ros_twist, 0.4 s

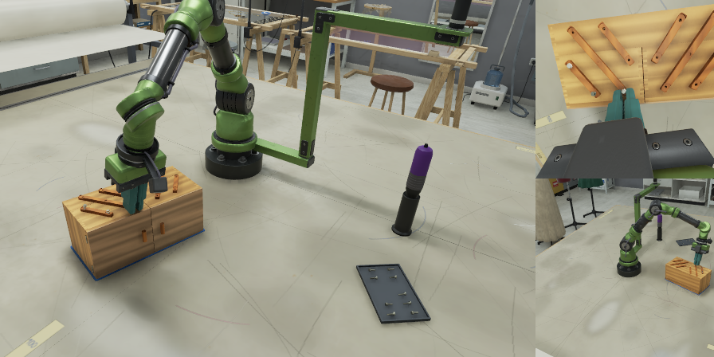R 442 72 893, -5 -27 -96, -98 19 0, 6. Camera 879 607 1348, -75 -42 -51, -52 85 6

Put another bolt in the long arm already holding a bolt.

twist: {linear: {x: 0.000, y: 0.000, z: 0.000}, angular: {x: 0.00, y: 0.00, z: 0.00}}
gripper: {position: 0.021}
